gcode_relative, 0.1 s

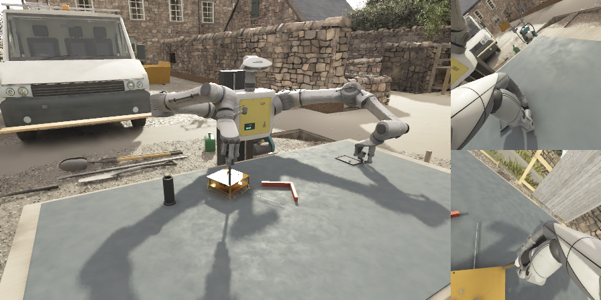R 624 -441 171, -10 -8 -99, 97 -24 -7, 19, tips 15 28 134, 26 64 136, 6 62 134, -12 46 60. L 610 349 6, 0 0 -100, 100 -10 0, 1, tips 18 -38 122, 19 -63 124, 7 -47 80, -11 -43 71. Base. Camera 1468 -893 549, -84 43 -33, 46 89 -1

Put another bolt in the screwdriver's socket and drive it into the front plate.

T1 G91 G1 X0.0 Y0.0 Z0.9 A0.0 B0.0 C0.0 S4.1
T1 M100 (thumb) -1.0 0.0 0.0
T2 G91 G1 X0.0 Y0.0 Z0.0 A0.0 B0.0 C0.0 S1.4
